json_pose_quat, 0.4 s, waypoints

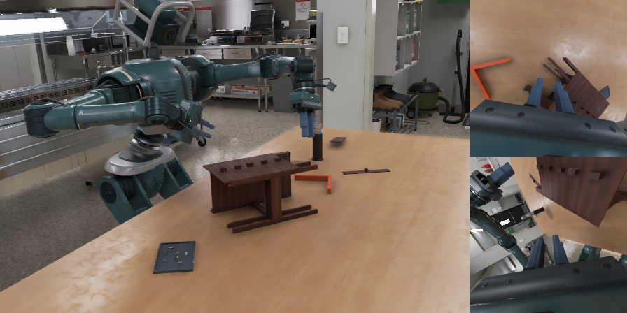R 380 -195 262, 12 88 -46, -18 -44 -88, 17. L 610 2 226, 20 -29 -93, -12 -95 27, 24. Base. Camera 1176 -1301 595, -51 81 -29, 85 52 -5
{"right": {"position": [0.380, -0.195, 0.262], "rotation": [0.520, -0.847, 0.110, -0.006], "gripper": 0.017}, "left": {"position": [0.610, 0.002, 0.226], "rotation": [0.144, 0.982, -0.046, 0.110], "gripper": 0.024}, "base": [0.000, 0.000, 0.000]}

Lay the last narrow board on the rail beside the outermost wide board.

{"left": {"position": [0.647, 0.059, 0.227], "rotation": [0.164, 0.899, -0.334, 0.231]}}
